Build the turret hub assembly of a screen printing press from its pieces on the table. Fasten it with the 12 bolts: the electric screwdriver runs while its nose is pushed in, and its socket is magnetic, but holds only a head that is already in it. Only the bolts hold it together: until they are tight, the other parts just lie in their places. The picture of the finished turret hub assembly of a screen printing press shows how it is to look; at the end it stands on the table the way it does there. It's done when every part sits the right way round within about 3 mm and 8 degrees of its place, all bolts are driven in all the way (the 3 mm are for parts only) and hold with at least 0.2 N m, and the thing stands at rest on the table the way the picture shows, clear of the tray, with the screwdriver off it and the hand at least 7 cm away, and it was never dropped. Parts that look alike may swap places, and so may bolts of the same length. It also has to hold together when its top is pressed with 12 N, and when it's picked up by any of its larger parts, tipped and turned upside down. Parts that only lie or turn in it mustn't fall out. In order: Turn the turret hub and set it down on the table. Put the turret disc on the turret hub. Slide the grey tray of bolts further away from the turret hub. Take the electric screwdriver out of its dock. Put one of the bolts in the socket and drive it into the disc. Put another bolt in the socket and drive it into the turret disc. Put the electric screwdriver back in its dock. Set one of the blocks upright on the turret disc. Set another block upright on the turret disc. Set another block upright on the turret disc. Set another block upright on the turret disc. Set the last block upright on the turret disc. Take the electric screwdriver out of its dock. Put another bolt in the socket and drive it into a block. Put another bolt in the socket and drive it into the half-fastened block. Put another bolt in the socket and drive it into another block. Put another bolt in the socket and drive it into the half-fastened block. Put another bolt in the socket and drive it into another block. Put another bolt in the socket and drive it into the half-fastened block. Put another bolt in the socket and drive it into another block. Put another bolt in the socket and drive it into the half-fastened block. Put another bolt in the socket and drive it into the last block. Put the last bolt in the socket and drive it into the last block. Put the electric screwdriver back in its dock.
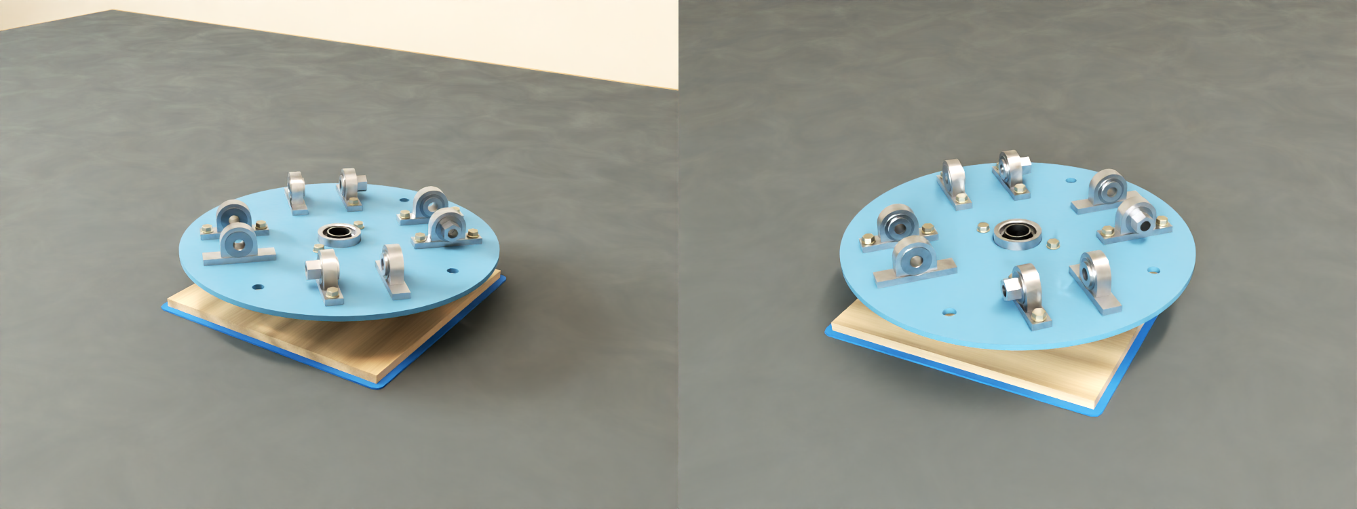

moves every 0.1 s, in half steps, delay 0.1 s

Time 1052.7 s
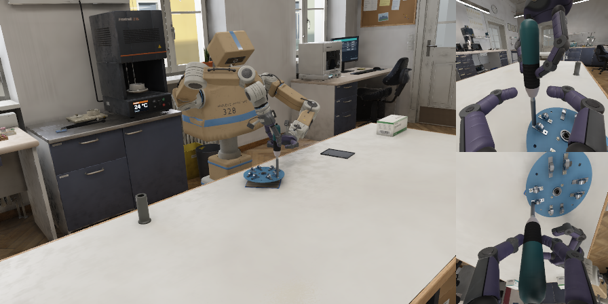C518 R544615618534593513466499594024t500481645i500521646e465542626 L546621625458500409409499542044t500531630i500470631e600608738

hold
hold
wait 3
L497498500
L492498491
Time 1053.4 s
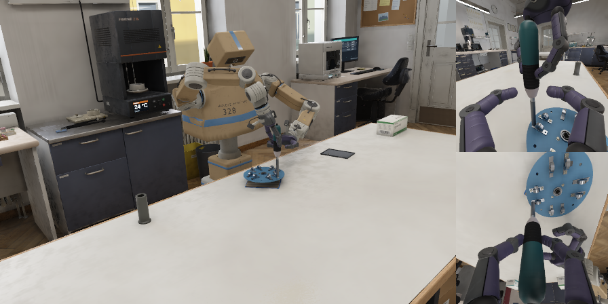C518 R544615618534593513466499594024t500481645i500521646e465542626 L546621625458500409409499542044t500531630i500470631e600608738

L487498480
L485500473
L485500473
L490498477
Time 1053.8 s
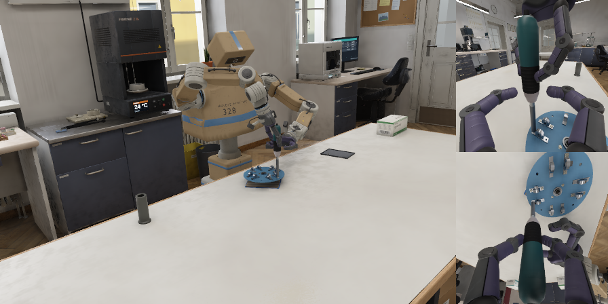C518 R544615618534593513466499594024t500481645i500521646e465542626 L544621621457500410410499543044t500531630i500470631e597609734

L492496486
L495496494
hold
hold
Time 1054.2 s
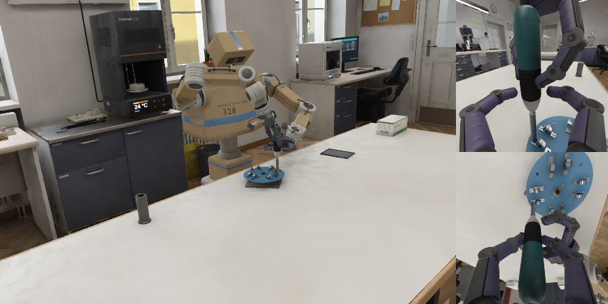C518 R544615618534593513466499594024t500481645i500521646e465542626 L542621617457500410410499543044t500531630i500470631e594609731

Lt500494500i500505500
hold
Lt500495500i500505500
Lt500497500i500505500
